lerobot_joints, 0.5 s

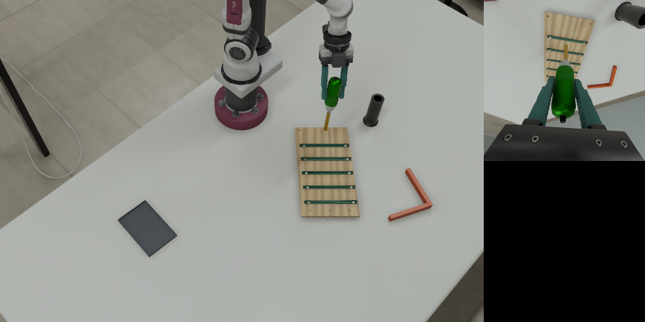R joints -30 -8 128 -41 65 66, 277 69 248, 27 -22 -94, 65 76 1, 36. Camera 769 -769 1345, -39 39 -83, 71 71 0
{"j1.pos": -29.8, "j2.pos": -7.8, "j3.pos": 127.9, "j4.pos": -40.7, "j5.pos": 64.6, "j6.pos": 66.1, "grip.pos": 44}

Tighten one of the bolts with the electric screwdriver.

{"j1.pos": -23.6, "j2.pos": -5.9, "j3.pos": 138.8, "j4.pos": -42.4, "j5.pos": 55.8, "j6.pos": 86.3, "grip.pos": 0}
